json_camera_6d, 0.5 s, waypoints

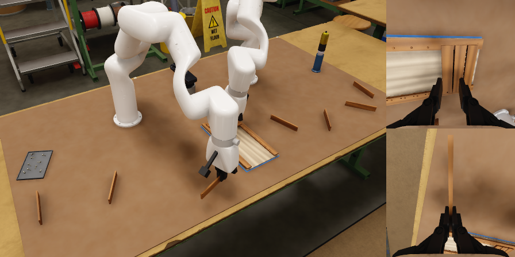R 96 149 1088, 2 77 63, -76 -40 51, 4. L 149 -47 1349, -12 64 76, -53 -69 49, 31. Camera 900, -1 -77 -64
{"right": {"position": [0.096, 0.149, 1.088], "rotation": [-0.650, 0.492, -0.579, -0.760, -0.399, 0.513], "gripper": 0.004}, "left": {"position": [0.149, -0.047, 1.349], "rotation": [-0.839, 0.347, -0.420, -0.532, -0.688, 0.494], "gripper": 0.031}}

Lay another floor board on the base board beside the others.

{"right": {"position": [0.089, 0.082, 1.115], "rotation": [-0.869, 0.491, 0.055, -0.298, -0.610, 0.735], "gripper": 0.000}, "left": {"position": [0.156, -0.104, 1.285], "rotation": [-0.182, 0.662, -0.727, -0.982, -0.156, 0.104], "gripper": 0.036}}
